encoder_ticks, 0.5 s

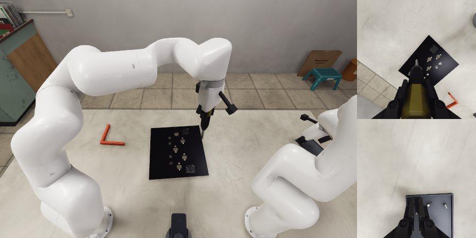R joints -48 25 4 121 22 29 -81, 455 -679 33, 22 7 -97, 31 -95 0, 8. L joints 26 17 33 86 -9 80 104, 390 -112 310, 0 -1 -100, -71 71 -1, 33. Camera -82 0 806, 66 0 -75, 0 -100 0
1502,2334,2093,3424,2295,2380,1126,8,2340,2236,2425,3022,1947,2961,3234,33

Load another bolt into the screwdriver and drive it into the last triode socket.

1501,2339,2093,3422,2296,2378,1124,0,2340,2236,2425,3019,1947,2963,3234,0
